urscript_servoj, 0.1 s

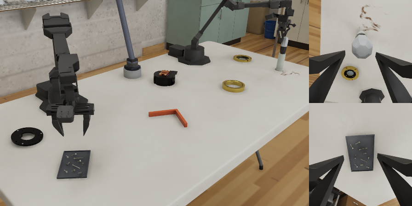R joints -26 17 91 0 72 14, 449 -658 105, 1 -1 -100, 64 77 0, 66. L joints -29 31 52 0 97 -15, 500 716 186, 0 0 -100, 25 -97 0, 60. Camera 1310 -1138 703, -63 63 -45, 70 71 2
servoj([-0.4479, 0.2940, 1.5800, -0.0030, 1.2602, 0.2480]) # right
rq_move(0) # right
servoj([-0.5072, 0.5476, 0.9002, -0.0045, 1.6975, -0.2560]) # left
rq_move(23) # left

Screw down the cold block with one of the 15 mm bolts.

rq_move(1) # right
servoj([-0.5030, 0.5898, 0.8705, -0.0044, 1.6891, -0.2518]) # left
